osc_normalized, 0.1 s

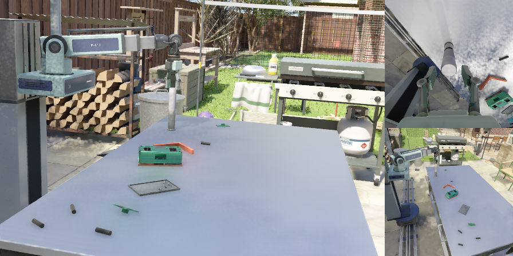R 567 224 225, 0 -1 -100, 86 -51 0, 56. Base. Camera 1145 -2028 555, -20 95 -23, 98 21 5

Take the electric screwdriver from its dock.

[0.000, -0.002, -0.030, 0.000, 0.000, 0.000, -0.17, 0.000, 0.000, 0.000]
